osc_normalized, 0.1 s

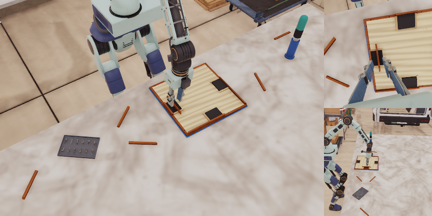R 499 -47 68, -11 -1 -99, -8 100 0, 34. Base. Camera 1210 -573 1099, -53 34 -78, 55 83 -1

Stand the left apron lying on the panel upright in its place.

[-0.019, -0.001, -0.031, -0.007, -0.047, -0.055, 0.50, 0.000, 0.000, 0.000]
